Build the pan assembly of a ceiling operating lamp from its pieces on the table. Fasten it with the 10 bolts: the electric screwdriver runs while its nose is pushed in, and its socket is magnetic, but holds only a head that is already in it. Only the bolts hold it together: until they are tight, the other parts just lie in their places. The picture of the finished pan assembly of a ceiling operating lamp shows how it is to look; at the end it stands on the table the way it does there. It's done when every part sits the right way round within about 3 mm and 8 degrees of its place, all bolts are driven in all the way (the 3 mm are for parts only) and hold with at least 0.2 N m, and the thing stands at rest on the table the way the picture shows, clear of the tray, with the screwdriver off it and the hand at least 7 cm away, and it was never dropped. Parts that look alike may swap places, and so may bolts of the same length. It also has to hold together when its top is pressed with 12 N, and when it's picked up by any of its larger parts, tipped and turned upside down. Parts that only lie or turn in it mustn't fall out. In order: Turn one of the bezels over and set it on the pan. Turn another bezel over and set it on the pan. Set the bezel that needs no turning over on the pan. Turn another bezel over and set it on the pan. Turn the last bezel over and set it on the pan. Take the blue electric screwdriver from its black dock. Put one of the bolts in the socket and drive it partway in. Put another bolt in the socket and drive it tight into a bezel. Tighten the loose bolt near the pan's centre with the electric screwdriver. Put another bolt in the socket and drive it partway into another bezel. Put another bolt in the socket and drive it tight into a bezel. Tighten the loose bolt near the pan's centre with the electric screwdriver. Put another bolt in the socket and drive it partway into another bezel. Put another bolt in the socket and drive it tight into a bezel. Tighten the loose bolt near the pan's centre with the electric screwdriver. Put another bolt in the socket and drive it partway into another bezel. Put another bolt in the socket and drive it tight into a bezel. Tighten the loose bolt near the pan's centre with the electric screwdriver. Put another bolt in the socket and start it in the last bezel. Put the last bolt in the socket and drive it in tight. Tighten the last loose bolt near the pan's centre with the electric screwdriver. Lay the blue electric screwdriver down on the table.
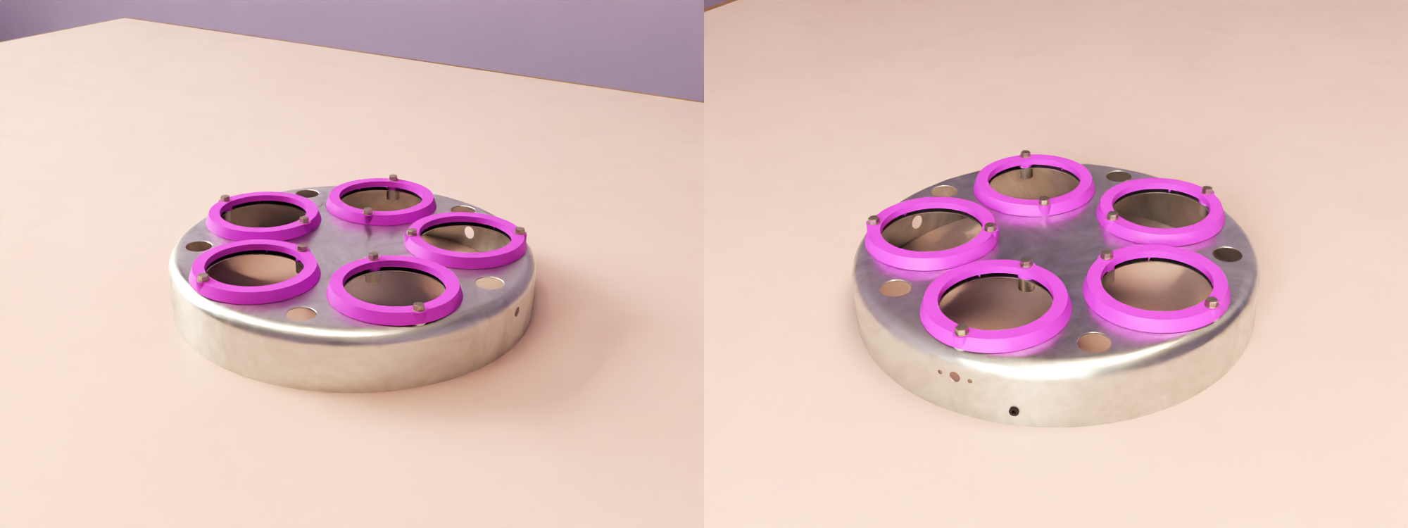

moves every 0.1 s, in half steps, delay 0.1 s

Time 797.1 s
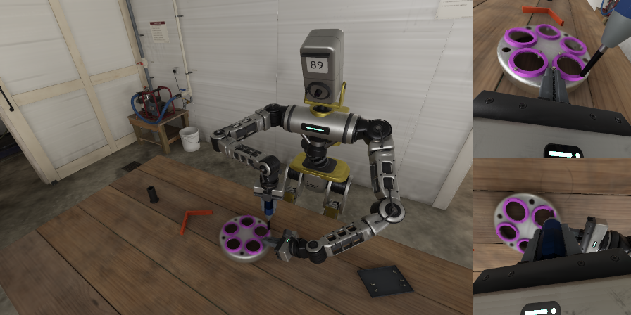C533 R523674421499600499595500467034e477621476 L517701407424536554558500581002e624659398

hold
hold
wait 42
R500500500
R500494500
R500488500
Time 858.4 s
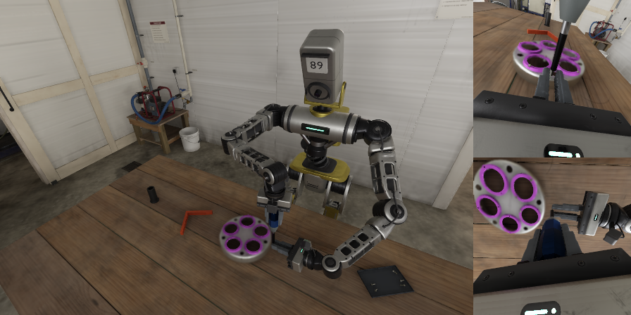C533 R524664398500600500594500467034e489615462 L527695397420516557558500582011e630661399

R448498556 L569486467498498475500e565458472
R435508569 L584496464495494460500
R431512574 L591504464493492449500
R432514571 L598512467492490443500
R436512566 L600508466490488444500
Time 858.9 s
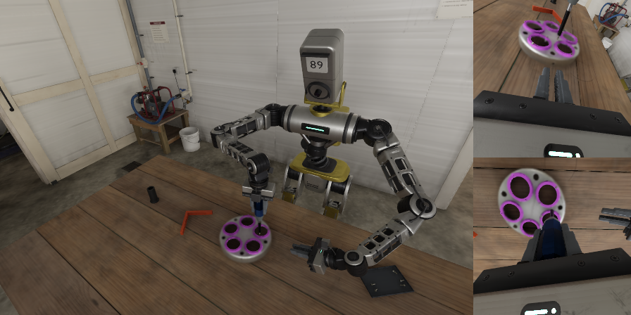C533 R509665414500600499594500467034e475616480 L547694388427544552551486585011e650646392

R449508553 L600510466488484446500
R465506537 L598510464488482446500
R482502519 L598510464487480447500e542438494
L598508464485478448503
L599506461483476449500
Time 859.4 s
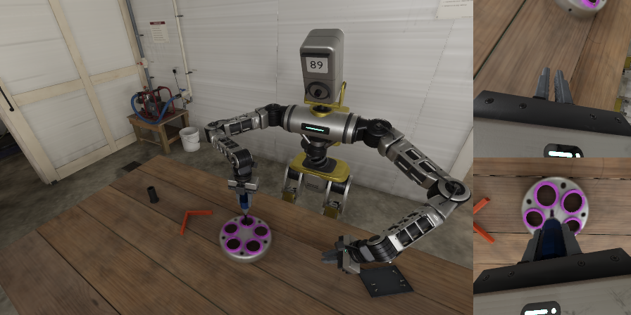C533 R499667425500600500594500467034e470618490 L573696378451580534527477594011e663629390

L600504459482476450500
R500498500 L600504459480474451496
L601502460478472452500
L592512466478474459500
L581528471480480465500
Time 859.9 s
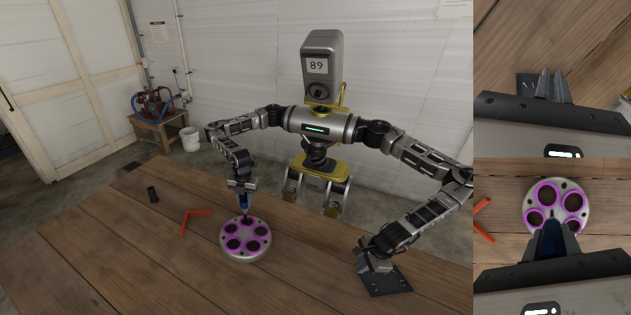C533 R499667425500600500594500467034e470617490 L600697367486599509495490599010e671623393

L553538479486486475500
L524536489
L506524498
hold
L498502501
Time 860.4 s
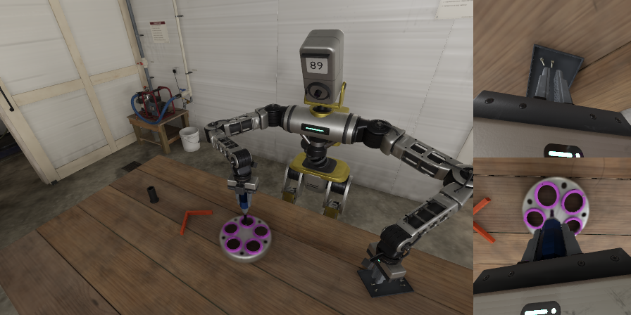C533 R499667424500600500594500467034e470617490 L610705364500600500486500599010e671624393

Le496494498
hold
hold
L500500500
hold
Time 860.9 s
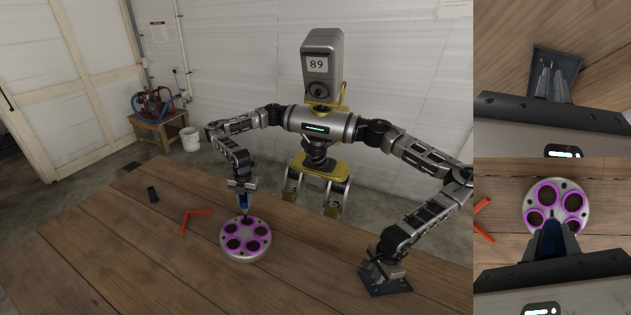C533 R499667425500600500594500467034e470617490 L609705364500600500486500599010e670623393

hold
hold
hold
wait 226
R501500502 L500500500499508498500
R502504506 L501500502500522500500
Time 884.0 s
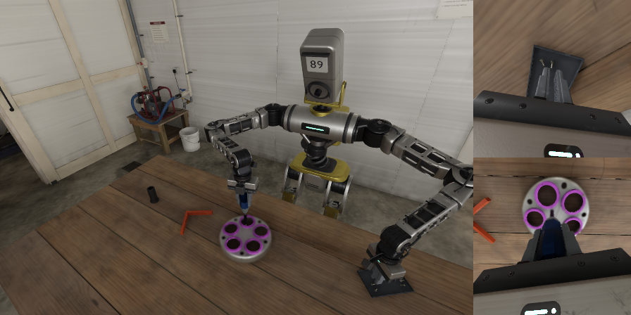C533 R499667425500600500594500467034e470617490 L609705364500600500488500599010e670623392

R502506506 L501502502500540500500
R501506504 L500502500500552500500
R501506502 L497502499500558500500
R501506502 L500502500500558500500
R500506500 L500502500500558500500
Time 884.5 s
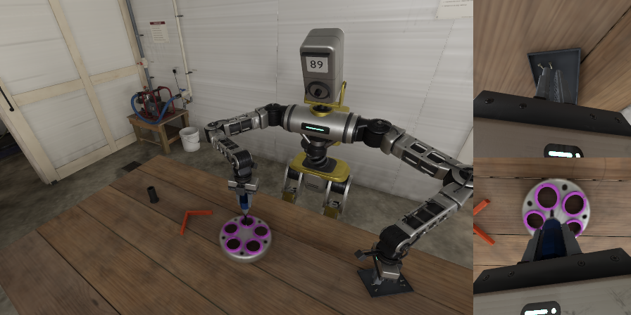C533 R500669426500600500594500467034e470618491 L609706364500600500533500594010e670624392

R498504501 L500502500500560500505
R500502500 L499502498500560500500
R502500499 L499502498500560500500e498494497
L500502500500560500500
R501496502 L500500500500560500500
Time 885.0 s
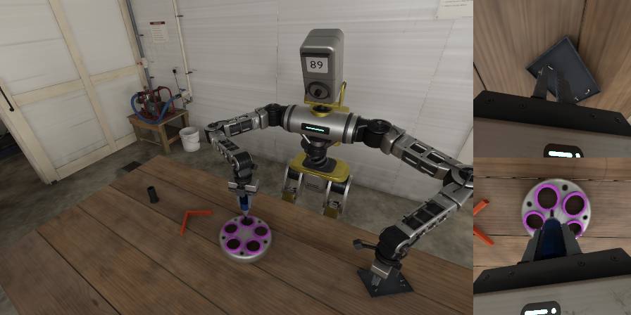C533 R500671425500600500594500467034e470619491 L609706364500600500578500563015e669623392

R501496504 L500500500500560500500
R499498506 L500500500500560500503
R497498502 L500502500500558500500
R494498499 L500502500500558500500
R496498498 L497502499500560500496
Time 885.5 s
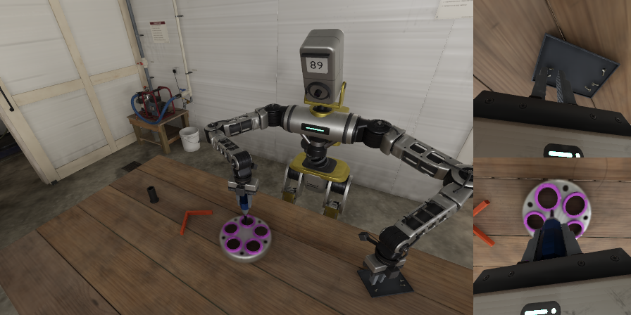C533 R499670426500600500594500467034e469619492 L609706364500600500599500513018e669623392

R499498496 L498502501500560500500e495494496
R504498495 L500502500500560500500
R505498497 L499500498500560500500
R506498501 L499500498500560500500
R503498505 L500502500500560500500
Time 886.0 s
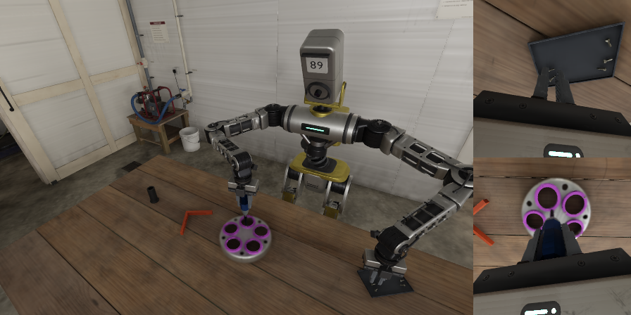C533 R500670425500600500594500467034e470619491 L609707363500600500591500458014e669623391

L500502500500558500504
R498500501 L499502498500558500500
R497500499 L499502498500560500500
L500502500500560500500
L501502502500560500500e496492498
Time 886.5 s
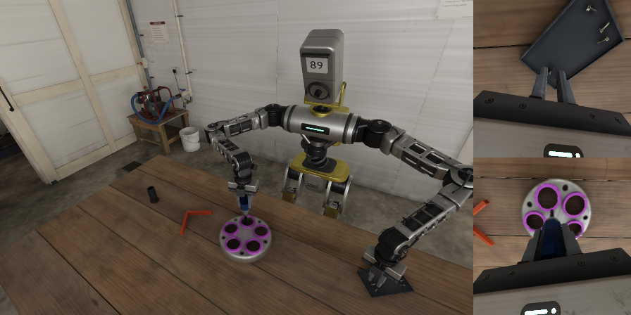C533 R499671426500600500594500467034e470619491 L609707363500600500555500417018e668623391

L500502500500560500500
L497500499500560500503
L498502501500560500500
L498500501500560500497
L500502500500560500500
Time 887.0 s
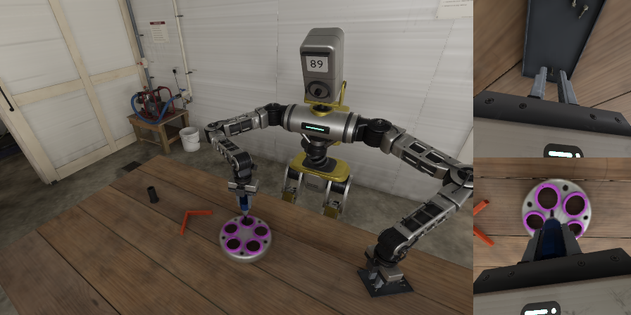C533 R499671426500600500594500467034e470619491 L608708363500600500503500400020e668622391

L500502500500560500500
R500498500 L500502500500558500500
L499500498500558500500
L499500498500560500500
L498502501500560500500e497494495
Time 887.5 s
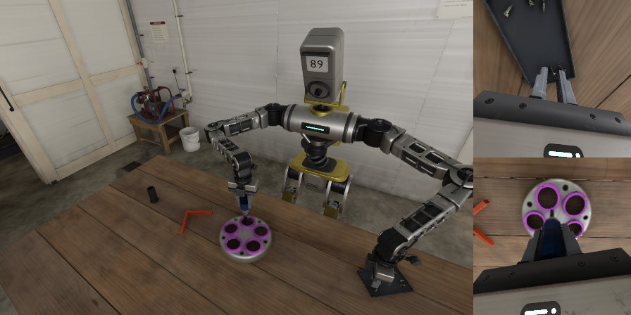C533 R499671426500600500594500467034e470619491 L608708363500600500450500413018e667622391

Re500498500 L498502501500560500504
L500500500500560500500e499496498
L500500500498560501500
L503504501500558500500
L499500498500558500500
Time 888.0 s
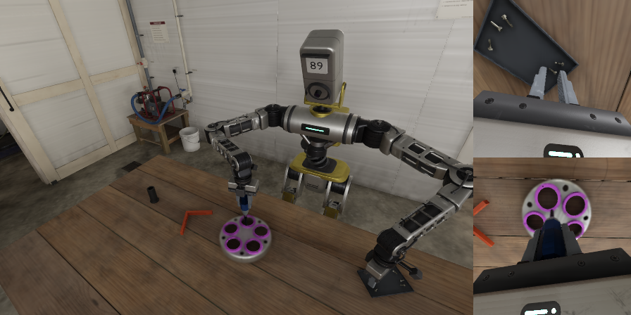C533 R499671426500600500594500467034e470619491 L608709363500600500412500453022e667621390

L499502498500556500500
L499502498500552500503
L500504500500538500500
L501508502500520500495
L501508502500508500500
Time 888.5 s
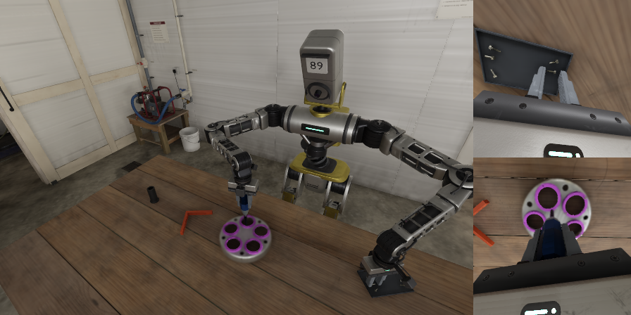C533 R499671426500600500594500467034e470619491 L608710363500600500401500490020e666622390

L500508500
L500506500
L500506500
L500504500
L500504500
